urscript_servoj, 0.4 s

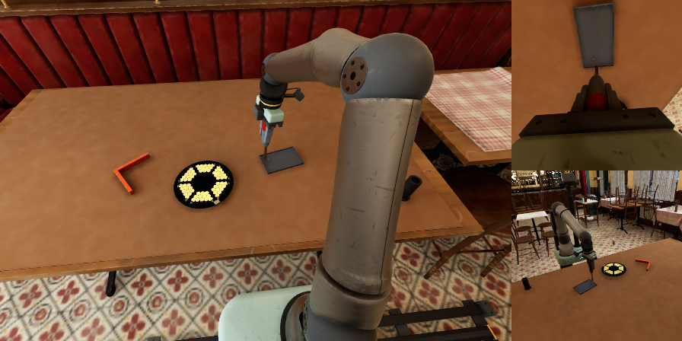R joints 17 31 26 92 -8 61 -93, 578 43 142, -2 10 -99, -97 -23 0, 30. Torso joints 407. Base. Camera 9 141 654, 63 -7 -77, -12 -99 0
servoj([0.2937, 0.5333, 0.4566, 1.6070, -0.1388, 1.0628, -1.6253])
rq_move(186)
set_torso([0.407])
set_base([0.000, 0.000, 0.0000])

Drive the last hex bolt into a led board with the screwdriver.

servoj([0.3088, 0.5710, 0.4452, 1.5823, -0.1505, 1.0535, -1.6505])
rq_move(255)
set_base([0.000, 0.000, 0.0001])
